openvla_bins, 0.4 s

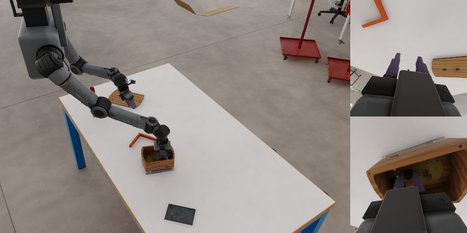R -76 248 1979, -2 77 64, -99 5 -10, 24. L -286 -74 2207, 29 72 63, -62 -35 70, 44. Base. Camera 2277, 3 -77 -64

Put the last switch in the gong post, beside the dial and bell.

129 95 101 128 128 128 65 128 128 128 128 128 128 120 128 128 128
